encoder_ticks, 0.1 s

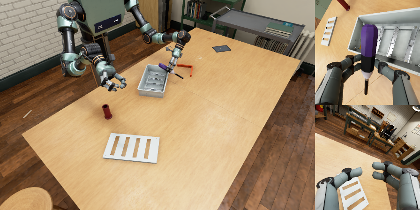R joints 30 29 106 16 -67 74, 701 -400 364, 92 -14 -36, 6 -87 49, 20, tips 0 -19 129, 12 18 131, -12 18 131. L joints 33 3 78 45 -107 -37, 577 113 135, 0 -64 -77, -64 59 -49, 24, tips 0 22 145, 12 -20 146, -12 -20 146. Torso joints 689. Base. Camera 1212 -739 877, -46 52 -72, 76 65 -1
2389,2382,3251,2231,1290,2886,20,0,-19,129,12,18,131,-12,18,131,2427,2087,2941,2558,828,1630,24,0,22,145,12,-20,146,-12,-20,146,689,0,0,2048

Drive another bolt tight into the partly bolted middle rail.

2388,2382,3252,2231,1290,2886,19,0,-18,129,12,17,131,-12,17,131,2375,2093,3027,2664,839,1778,10,0,-1,136,12,0,139,-12,-3,139,689,0,0,2048
